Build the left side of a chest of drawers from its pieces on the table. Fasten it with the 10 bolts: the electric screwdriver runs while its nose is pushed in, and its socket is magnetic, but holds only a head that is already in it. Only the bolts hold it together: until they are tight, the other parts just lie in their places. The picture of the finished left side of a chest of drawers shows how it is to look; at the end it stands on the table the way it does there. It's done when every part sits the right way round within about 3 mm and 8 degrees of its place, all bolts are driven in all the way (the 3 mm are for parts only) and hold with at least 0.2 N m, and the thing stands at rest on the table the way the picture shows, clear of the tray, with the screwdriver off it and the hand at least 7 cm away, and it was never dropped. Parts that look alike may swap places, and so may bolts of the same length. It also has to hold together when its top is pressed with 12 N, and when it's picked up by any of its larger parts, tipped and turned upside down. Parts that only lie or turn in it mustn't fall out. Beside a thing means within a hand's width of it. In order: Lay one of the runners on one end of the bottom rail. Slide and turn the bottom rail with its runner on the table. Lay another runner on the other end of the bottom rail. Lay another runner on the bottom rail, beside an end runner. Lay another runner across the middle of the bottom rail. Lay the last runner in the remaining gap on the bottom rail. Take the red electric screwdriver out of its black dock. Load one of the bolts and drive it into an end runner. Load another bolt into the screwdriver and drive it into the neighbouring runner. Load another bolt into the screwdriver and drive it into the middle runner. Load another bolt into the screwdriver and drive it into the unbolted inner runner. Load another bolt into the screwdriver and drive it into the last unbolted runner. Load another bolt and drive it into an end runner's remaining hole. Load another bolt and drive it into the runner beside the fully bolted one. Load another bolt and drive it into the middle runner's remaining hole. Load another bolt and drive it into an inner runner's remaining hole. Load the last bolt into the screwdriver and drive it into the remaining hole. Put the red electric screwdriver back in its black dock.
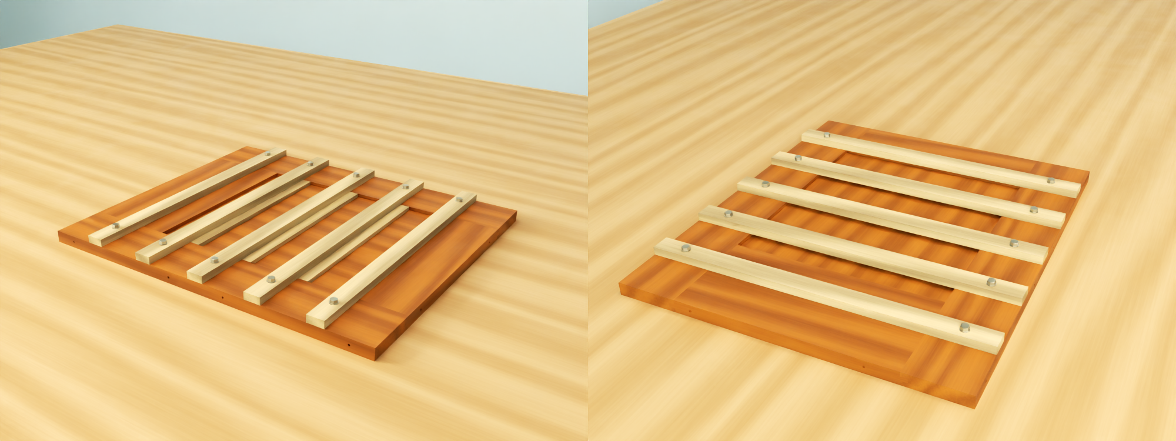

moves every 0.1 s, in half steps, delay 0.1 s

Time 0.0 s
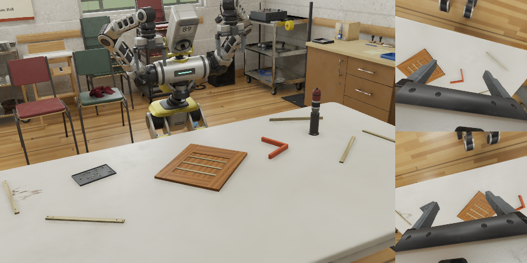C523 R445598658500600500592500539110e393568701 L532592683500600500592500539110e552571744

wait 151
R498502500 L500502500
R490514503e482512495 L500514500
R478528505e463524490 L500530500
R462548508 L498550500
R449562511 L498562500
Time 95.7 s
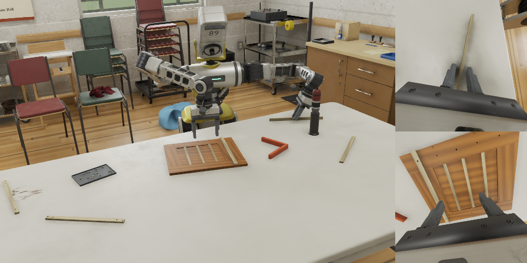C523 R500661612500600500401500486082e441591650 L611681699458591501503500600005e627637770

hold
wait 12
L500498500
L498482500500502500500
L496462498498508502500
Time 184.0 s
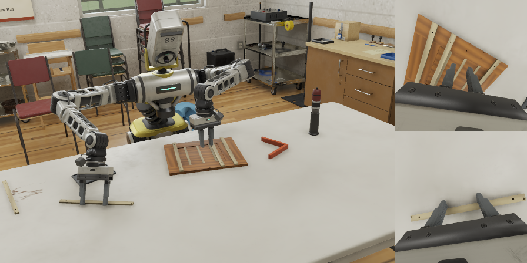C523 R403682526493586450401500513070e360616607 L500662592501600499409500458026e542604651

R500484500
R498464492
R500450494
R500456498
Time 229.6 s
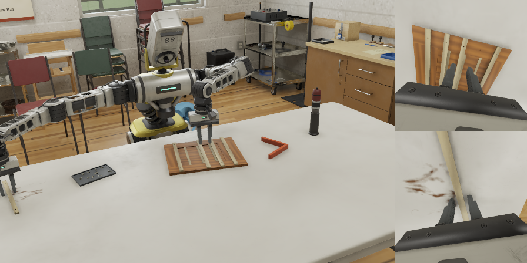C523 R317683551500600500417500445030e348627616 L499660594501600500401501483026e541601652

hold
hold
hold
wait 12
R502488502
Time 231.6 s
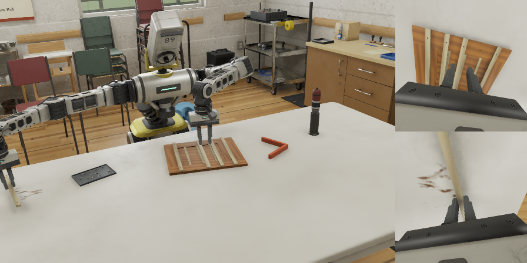C523 R325673555511599505419512443014e346625618 L499660594501600500401501483026e541601652

R599472540512492471500
R607478542512494471500
R607480544510494469500
R607480542510494469500
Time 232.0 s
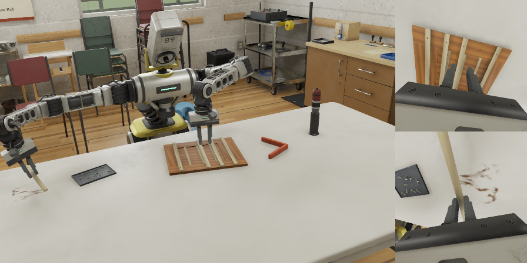C523 R345669563528595512425530441014e340626627 L499660594501600500401501483026e541601652

R607482540510494469500
R607482540510494469500
R607480544510494467500
R607478544510494467500 L498496500496502506506
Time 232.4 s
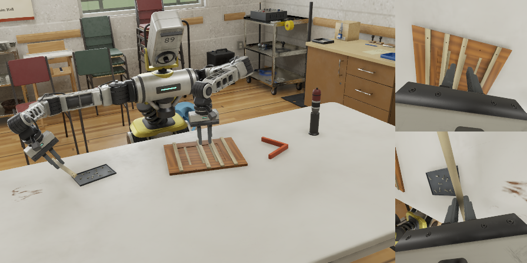C523 R368665572548586520437549440014e337626632 L499660594501600500401501483026e541601651

R607476542510496469500 L496488500493502514500
R607474540508496469500 L492476502488504527500
R606474538508496467500 L486464501482508539500
R607472540508496467500 L484458501479510545500
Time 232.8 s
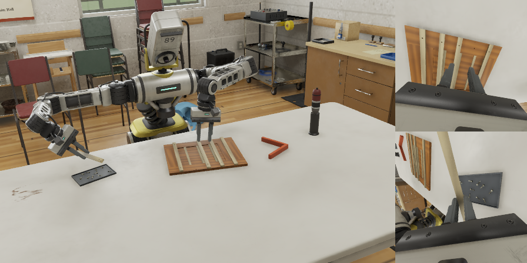C523 R391659581564571528452566442014e335626635 L497656594481598491403480488032e550603657

R605470540508496469500 L484454503477510549500
R603468540508496467500 L484450503475510552500
R603466540508496467500 L484448503473508550500
R603464540508498467500 L484448503471508550500
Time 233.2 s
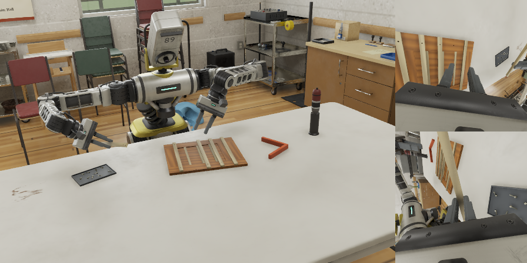C523 R413653590577553534471578445014e335627634 L493645594446581476416445502032e563611667

R600458538506498468500 L484448503471508550500
R598456536506498470500 L486448503471506550500
R598456536506498470500 L488446505471506548500
R596456536506498468500 L490444505471506548500
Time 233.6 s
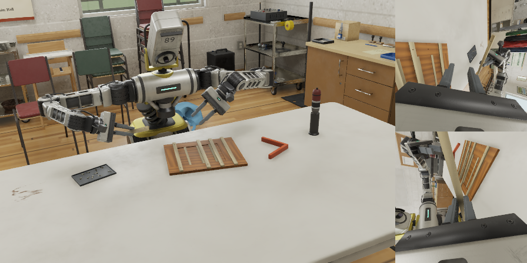C523 R435643598586533538490585448014e338627630 L490633595420549465442421521032e570623675

R596456536506500468500e520498467 L488444505469504550500
R594458534508500467500 L482446503471504548500
R594460534506500470500e531498456 L474450498473502544500
R580466529506502474500 L461462488478500533500
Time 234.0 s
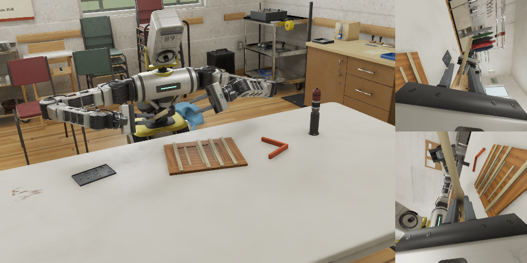C523 R455634606591510540511587452014e343627622 L487621596409510460472413541032e570636678

R559474522505502480500 L449478483487500519500
R535486512503502488500e517502479 L449492481
R514494503 L461498484
R504498500500500498500 L477500491
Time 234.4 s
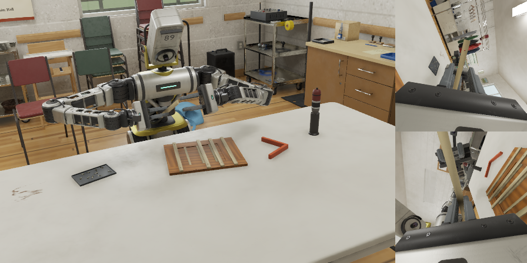C523 R463630610592500540519587454014e347627617 L477618592408501460480414546032e566640671

L490500497
hold
L500500500
hold
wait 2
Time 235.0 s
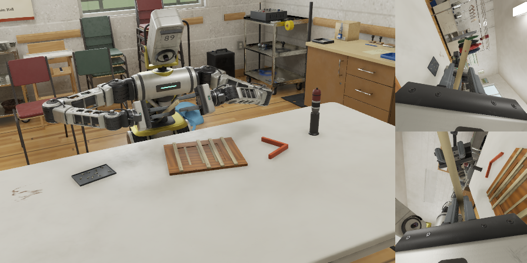C523 R464630610592500540520587454014e347628617 L476618591408501460479414546032e565639670

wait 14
L498500500
L490500497
L480498493
L477498491
L482498493
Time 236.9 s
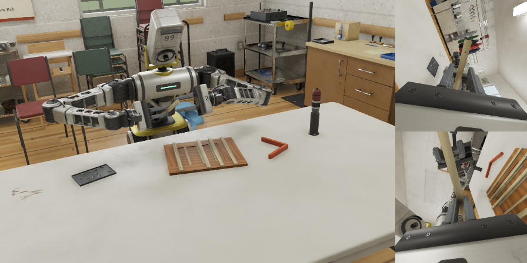C523 R464630610592500540520587454014e347628617 L472618590408501460479414546032e564639667

hold
L498500498
L500500500500500500468
hold
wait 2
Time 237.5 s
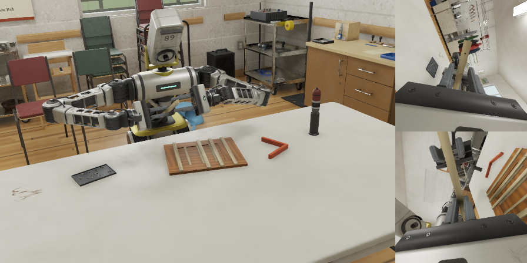C523 R464630610592500540520587454014e347628617 L471618590408501460479414546032e563638667

hold
hold
L500500500
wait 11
R500500500500500500519
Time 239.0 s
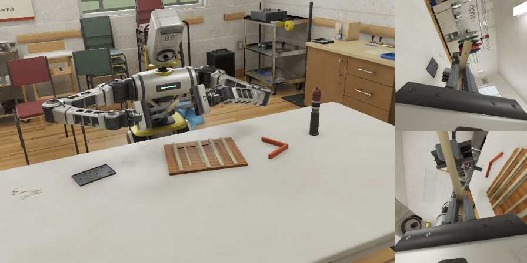C523 R464630610592500540520586454014e347628617 L471618590408501460479414546013e563638667

hold
hold
hold
R498500500
R484500493 L514504505502500498500
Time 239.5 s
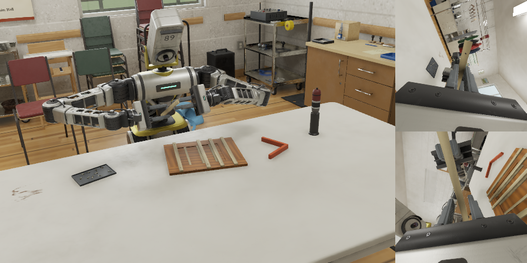C523 R463630610592500540520586454033e347628617 L471618590408501460479414546013e563638667

R465500486 L531510510506500492500
R445500477 L527524508517500475500
R428500470 L510542501527500456500
R434500472 L504552496535498446500
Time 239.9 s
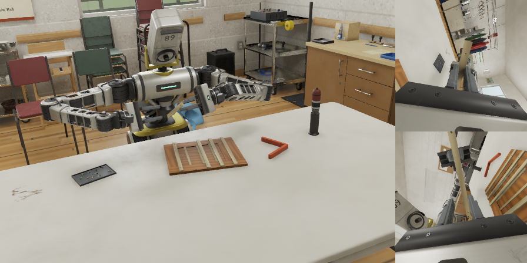C523 R452630605592500540520586454033e342627624 L475623591410522461464414536013e566628669

R453500481 L508556496537496444500
R475500489 L512558497537494444500
R492500496 L512560497535492442500
L514564497533490442500
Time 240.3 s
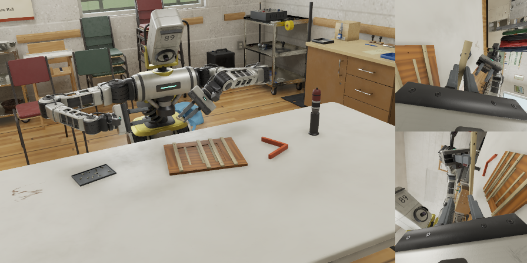C523 R445630602592500540520586454033e340626627 L478636590431566470429431511013e560609663

L516570499533490442500
L518580503532490440500
L522588505530490440500
L524594505527488442500
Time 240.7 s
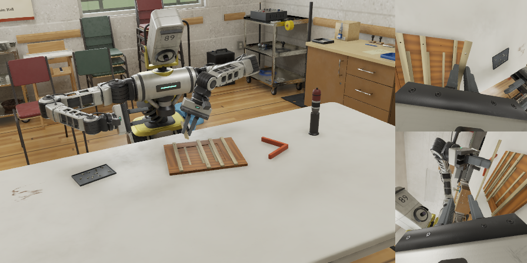C523 R445630602592500540520586454033e340626627 L482653591469594487406468492013e545599654

L526596504525488444500
L518588505518492459500
L508578502509496479500
L504560500504498492500e483520485
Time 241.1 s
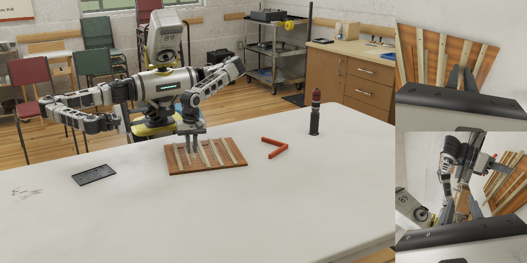C523 R446630602592500540520586454033e340626627 L486674591500600499402500483013e532601645

L500542500
L498520500
hold
L500500500
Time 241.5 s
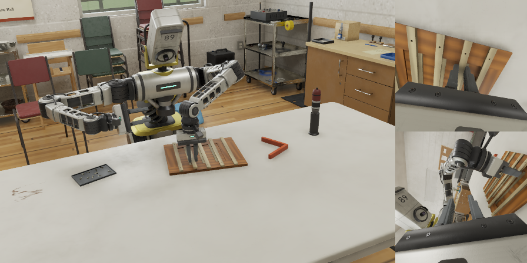C523 R446630602592500540520586454033e340626627 L486678591501600499402501483013e531603644

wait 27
L498502502
L498504502
L500506502
L500506500
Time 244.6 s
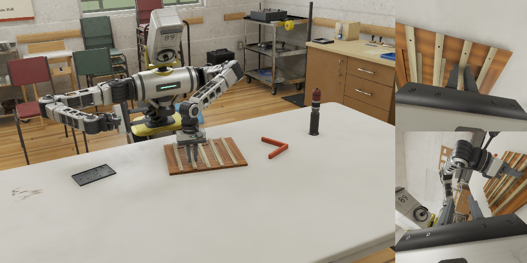C523 R446630602592500540520586454033e340626627 L486679592501600499402501483013e531604644

L500506500
hold
L500502500500500502500
L500502500
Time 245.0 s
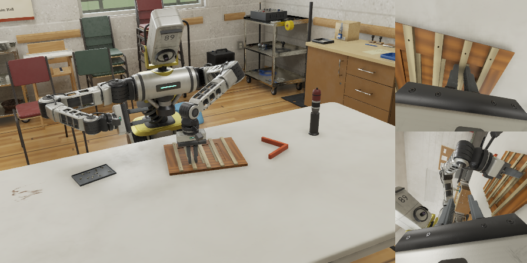C523 R446630602592500540520586454033e340626627 L486680592500600500402500483013e531604644

hold
L500500500500502500500
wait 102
L500500500500500500514
hold
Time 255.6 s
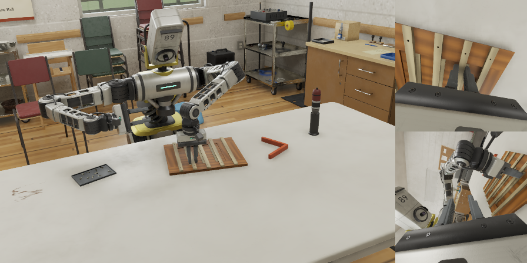C523 R446630602592500540520586454033e340626627 L486680592500600500401500483013e531604644

hold
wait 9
R500498500
R500490500e500490500 L500490500
R500474500e500474500 L500474500e496472500
